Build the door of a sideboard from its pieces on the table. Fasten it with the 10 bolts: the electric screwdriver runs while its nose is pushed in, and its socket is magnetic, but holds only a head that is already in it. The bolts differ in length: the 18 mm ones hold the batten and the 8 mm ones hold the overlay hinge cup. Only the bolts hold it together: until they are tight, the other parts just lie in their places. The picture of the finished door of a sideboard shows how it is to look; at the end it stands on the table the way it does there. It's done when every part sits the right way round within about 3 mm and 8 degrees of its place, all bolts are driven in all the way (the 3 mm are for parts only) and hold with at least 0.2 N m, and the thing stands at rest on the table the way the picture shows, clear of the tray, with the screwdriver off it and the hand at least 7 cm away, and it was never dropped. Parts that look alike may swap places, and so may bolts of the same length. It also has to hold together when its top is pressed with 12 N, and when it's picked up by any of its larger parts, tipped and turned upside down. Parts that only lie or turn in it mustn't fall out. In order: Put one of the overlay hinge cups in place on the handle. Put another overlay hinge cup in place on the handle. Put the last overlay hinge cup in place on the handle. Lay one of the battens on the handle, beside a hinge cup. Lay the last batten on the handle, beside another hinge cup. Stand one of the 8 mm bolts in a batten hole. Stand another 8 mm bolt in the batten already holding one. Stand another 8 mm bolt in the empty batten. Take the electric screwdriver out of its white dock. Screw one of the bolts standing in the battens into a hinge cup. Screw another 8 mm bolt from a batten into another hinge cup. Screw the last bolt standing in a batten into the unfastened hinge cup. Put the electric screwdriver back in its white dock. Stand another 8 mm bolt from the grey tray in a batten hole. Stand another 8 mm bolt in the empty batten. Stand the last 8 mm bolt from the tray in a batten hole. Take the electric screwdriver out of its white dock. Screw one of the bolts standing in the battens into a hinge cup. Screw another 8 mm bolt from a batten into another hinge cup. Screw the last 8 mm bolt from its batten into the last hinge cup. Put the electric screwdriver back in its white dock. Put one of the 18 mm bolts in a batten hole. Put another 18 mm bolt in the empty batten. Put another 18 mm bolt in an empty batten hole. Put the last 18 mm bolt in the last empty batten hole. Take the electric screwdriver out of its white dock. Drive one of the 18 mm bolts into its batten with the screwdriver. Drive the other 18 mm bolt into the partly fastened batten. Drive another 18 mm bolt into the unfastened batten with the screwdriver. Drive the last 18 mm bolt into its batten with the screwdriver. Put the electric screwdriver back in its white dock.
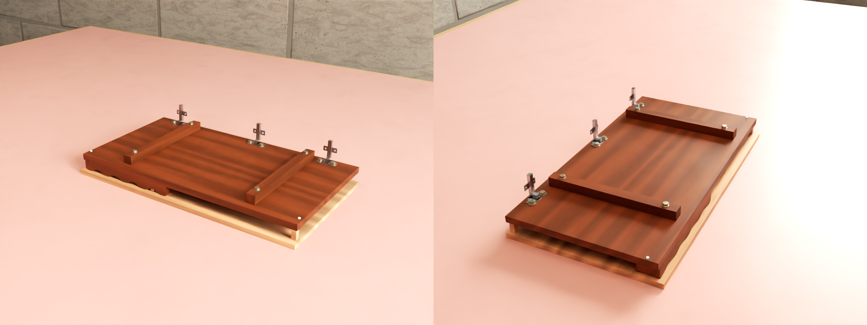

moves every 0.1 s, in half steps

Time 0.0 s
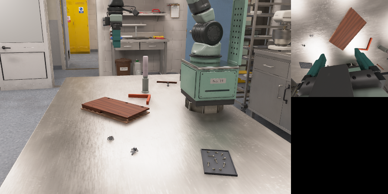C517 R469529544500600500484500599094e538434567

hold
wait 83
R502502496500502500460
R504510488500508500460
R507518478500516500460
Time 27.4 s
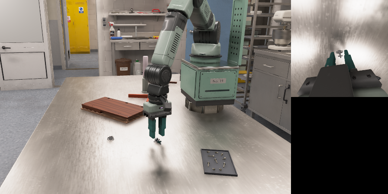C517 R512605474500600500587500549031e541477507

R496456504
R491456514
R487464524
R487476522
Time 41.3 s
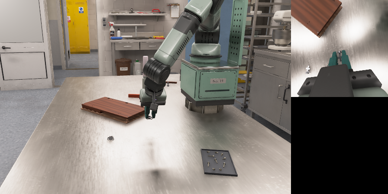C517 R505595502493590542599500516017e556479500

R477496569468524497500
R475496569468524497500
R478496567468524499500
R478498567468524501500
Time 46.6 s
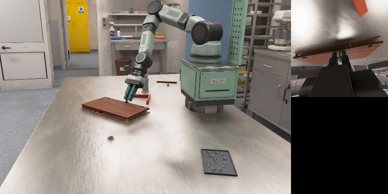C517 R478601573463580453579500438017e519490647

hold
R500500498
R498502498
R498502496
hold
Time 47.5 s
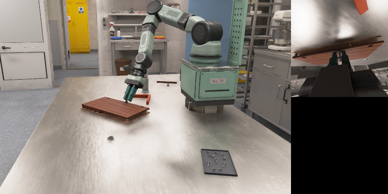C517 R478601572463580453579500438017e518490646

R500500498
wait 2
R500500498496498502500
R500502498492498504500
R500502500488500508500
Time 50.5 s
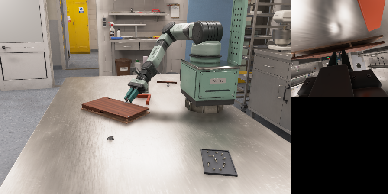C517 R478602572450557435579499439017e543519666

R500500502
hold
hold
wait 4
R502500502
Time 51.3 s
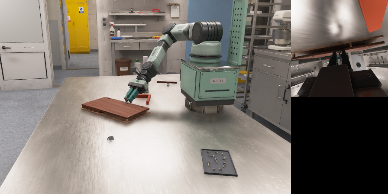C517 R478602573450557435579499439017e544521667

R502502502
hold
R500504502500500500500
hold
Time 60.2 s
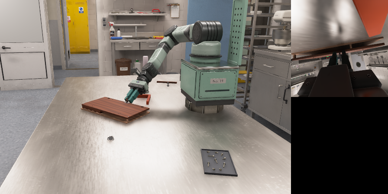C517 R479603573450556434579500439017e547525667

R502500500500500500509
hold
hold
R500496500
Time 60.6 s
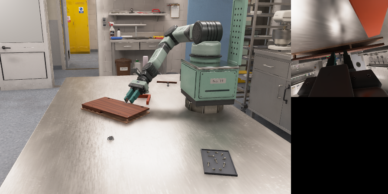C517 R479603573450556434579500439026e547525667

R500488500
R500480500
R500474500
R498474500
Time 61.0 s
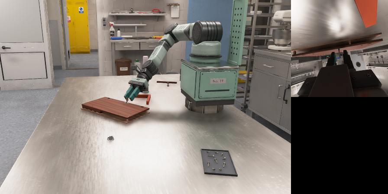C517 R479599573450556435579500439026e547521668

R498474500
R500474498500498498500
R500474494504494496500
R503476486508486494500
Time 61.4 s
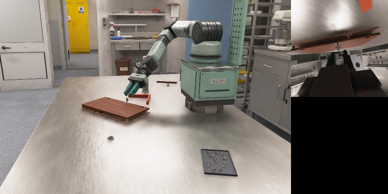C517 R479594572453558434581499441026e545514667

R503482478514478493500
R503488472516474489500
R501490470518470489500
R503492470520468491500
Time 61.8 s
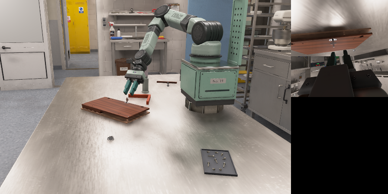C517 R479591567470569434591499458026e530496657

R501494470522468491500
R503496472520468493500
R501496470520468493500
R501496472522468495500
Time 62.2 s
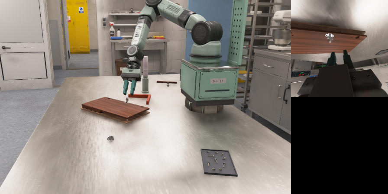C517 R480590561488579441598499479026e516480639

R499496470522468497500
R499498472522468497500
R501498472522466499500
R501498474522468501500
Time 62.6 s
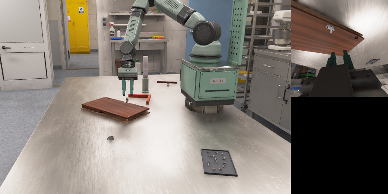C517 R480590555501588452600499502026e507469617

R499498474520468501500
R497498472520468503504
R497498474520466505500
R499498472520466505500
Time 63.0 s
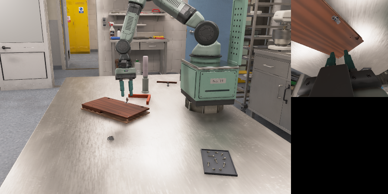C517 R479589550509594466597500525030e504463598

R497498470520466505500
R495500470520466507500
R493500472518466509500
R495500474516466509500
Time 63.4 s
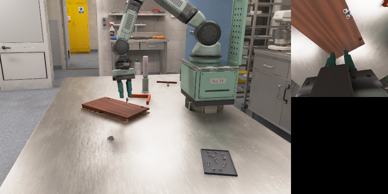C517 R478589544511598481588500548030e504461581

R495498472516466509500
R495498470516466511500
R493498468514464511500
R491498468512464510500
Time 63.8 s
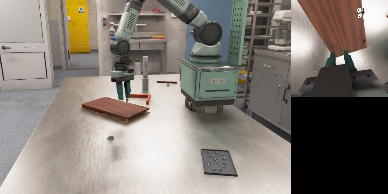C517 R477589538507600494573499568030e506460568

R491498468510464510500
R493500468508464510500
R493500464506464508500e505504470
R493500464504462506500
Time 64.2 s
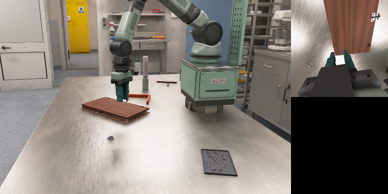C517 R476588531501600500554500584030e508460559

R493500464502462504500
R493500462500462502500
R493500464500462500500
R493500462500462500500
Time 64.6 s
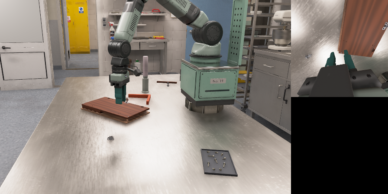C517 R474588523500600500529500596030e507463557

R495500462500462500500
R495500460500460500500
R495500462500460500500
R493502462500462500500
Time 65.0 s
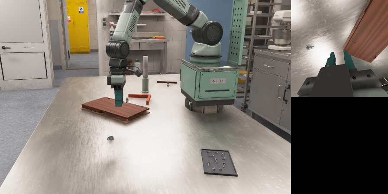C517 R473588515500600500501500600030e506466555

R493502462500462500500
R495502462500462500500
R495500462500462500500
R495502462500462500500
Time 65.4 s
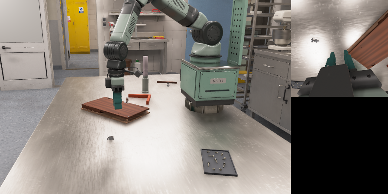C517 R472589507500600501474499596030e504469552

R493502462498460500500
R495502464500462500500e486524497
R493502464500462500500
R493502462500462500500
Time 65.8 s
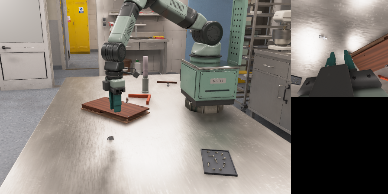C517 R471589500500600501448500586030e501474551

R493502460500460500500
R495504460500460500500
R493504462498462500500
R495504462498462500500
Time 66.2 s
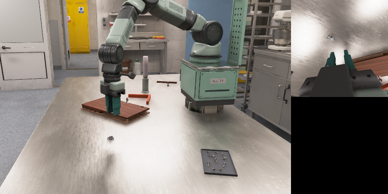C517 R469590491500600500427500568030e500480548

R495504462500462500500
R495506462500462500500
R493506462500462500500
R493506462500462500500
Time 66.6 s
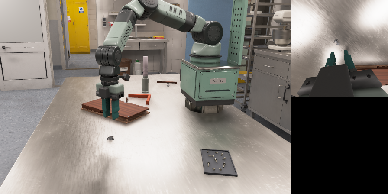C517 R468591483500600500411500546030e499486544

R495508462500462500500
R495508462500462500500
R495510466500464502500
R495510468500468502500
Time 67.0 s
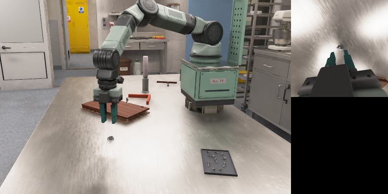C517 R467593476500600501402500521030e499493540

R495512476498476500500
R497514482498484500500
R498510490500490500500
hold
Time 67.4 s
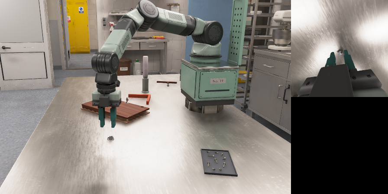C517 R467595473500600500400500510030e499497537

hold
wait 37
R500500500500500500506
R502504506
R505508516500496500500
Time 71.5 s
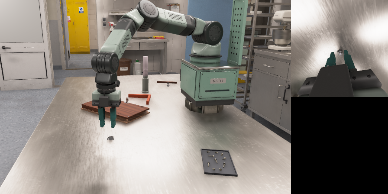C517 R467595473500600500400500510034e499497537

R505518522500494500500
R505530520500494500500
R505540516500494500500
R502538510
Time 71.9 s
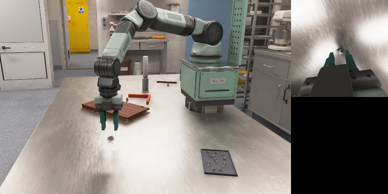C517 R468601477500600500400500506036e498498539

R500528504
R500522500e496520502
R500512500
hold
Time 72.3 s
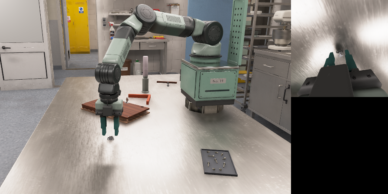C517 R468605478500600500400500505036e497501539

hold
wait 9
R502502500
R502506498
R500512498
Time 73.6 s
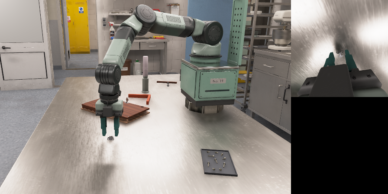C517 R468606477500600500400500505036e497502539

R500512500
R500512502
R500512500
R500512500
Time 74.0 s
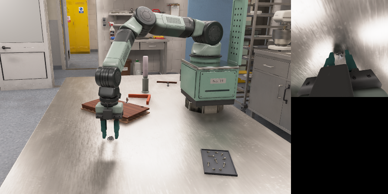C517 R468609478500600500400500505036e497504539

R500512500
R500510500
R500508500
R500506500
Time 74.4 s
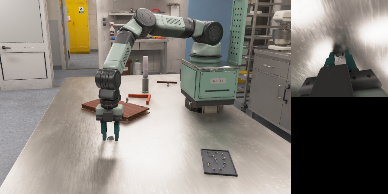C517 R468610478500600500400500505036e497505538

R500506500
hold
R500504500
hold
R500500500
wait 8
R498498500500500500495
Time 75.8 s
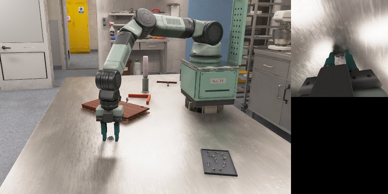C517 R468611478500600500400500505036e497506538

hold
R500498500500500500495
R500500500500500500495
hold
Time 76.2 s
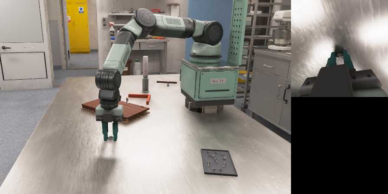C517 R468611478500600500400500505026e497505538

R500500500500500500495
hold
hold
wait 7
R500494500
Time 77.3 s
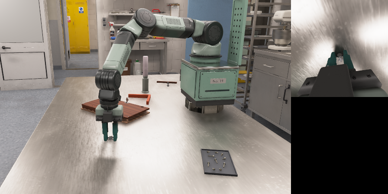C517 R468611478500600500400500505026e497505538

R500486500
R500480500
R502478500
R512480504
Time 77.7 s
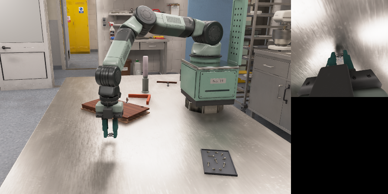C517 R468607478500600500400500505026e497503539

R528484509
R549490516
R569494521
R581498527
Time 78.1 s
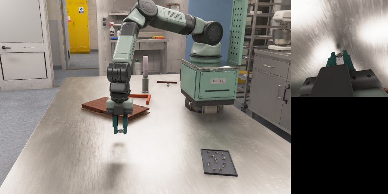C517 R480605481500600500400500505026e498494540

R587500529
R583502527e518458497
R577504523
R565508520
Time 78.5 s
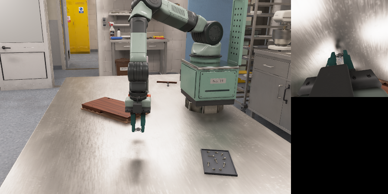C517 R496606486500600500400500505026e502485539

R553512516
R534516511
R516518505
R504514502
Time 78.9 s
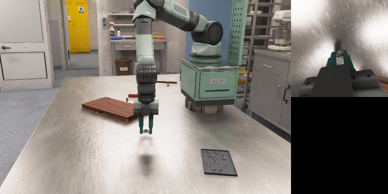C517 R502609488500600500400500505026e505483536

R500508500
hold
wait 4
R500502498
R500504498
